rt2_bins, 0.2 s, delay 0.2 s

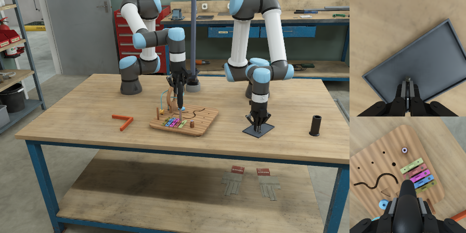R 495 10 209, 1 0 -100, 74 -68 1, 30. L 524 406 29, -1 0 -100, -37 93 0, 2. Camera 1915 318 796, -87 -21 -46, -21 98 -5

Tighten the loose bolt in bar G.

0 128 128 130 128 128 128 194 128 128 134 128 128 128 255
